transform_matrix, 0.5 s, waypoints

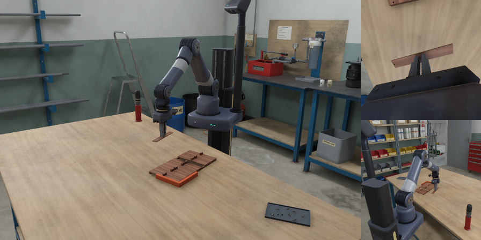R 584 -21 91, -1 0 -100, 100 -2 -1, 7. Base. Camera 1920 819 660, -84 -46 -30, -48 88 0
matrix: 0.020 1.000 -0.007 0.584 1.000 -0.020 -0.002 -0.021 -0.002 -0.007 -1.000 0.091; gripper: 0.007
base: 0.000 0.000 0.000

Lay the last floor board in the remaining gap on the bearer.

matrix: -0.606 0.795 -0.005 0.624 0.795 0.606 -0.006 0.065 -0.002 -0.008 -1.000 0.089; gripper: 0.004
